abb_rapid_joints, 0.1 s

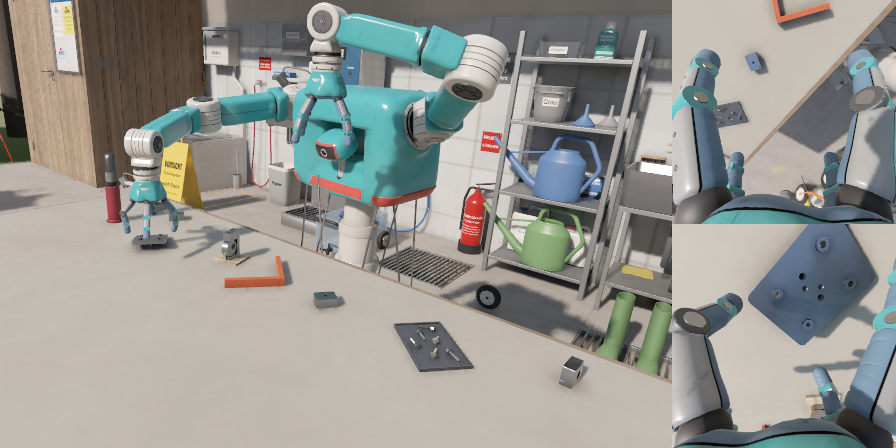R joints 84 26 -79 49 91 -81 -114, 602 -150 62, -1 1 -100, -89 46 1, 94, tips 0 -54 123, 96 0 108, 0 54 123, -96 0 108. L joints 104 74 -68 111 -63 101 -26, 390 252 338, 0 0 -100, 0 -100 0, 126, tips 0 73 123, 73 0 123, 0 -73 123, -73 0 123. Torso joints 384. Base. Camera 1041 986 470, -66 -69 -31, -73 68 6
T_ROB_R: MoveAbsJ [83.9,26.4,-79.0,49.1,90.6,-80.5,-114.2], vmax, fine, tool0;
T_ROB_R: g_MoveTo 93.8;
T_ROB_R: Set_thumb [0.0,-53.6,123.1];
T_ROB_R: Set_index [96.2,0.0,108.2];
T_ROB_R: Set_middle [0.0,53.7,123.2];
T_ROB_R: Set_ring [-96.0,0.0,108.4];
T_ROB_L: MoveAbsJ [104.4,73.7,-68.4,111.0,-62.5,101.1,-26.0], vmax, fine, tool0;
T_ROB_L: g_MoveTo 126.1;
T_ROB_L: Set_thumb [0.0,72.7,123.1];
T_ROB_L: Set_index [72.8,0.0,123.1];
T_ROB_L: Set_middle [0.0,-72.8,123.1];
T_ROB_L: Set_ring [-72.8,0.0,123.1];
Set_torso [384.0];
Set_base [0.0,0.0,0.0];

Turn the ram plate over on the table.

T_ROB_R: MoveAbsJ [83.0,26.4,-79.1,48.2,90.3,-79.9,-115.8], vmax, fine, tool0;
T_ROB_R: g_MoveTo 94.2;
T_ROB_R: Set_thumb [0.0,-53.3,123.4];
T_ROB_R: Set_index [95.8,0.0,108.6];
T_ROB_R: Set_middle [0.0,54.0,123.2];
T_ROB_R: Set_ring [-95.9,0.0,108.8];
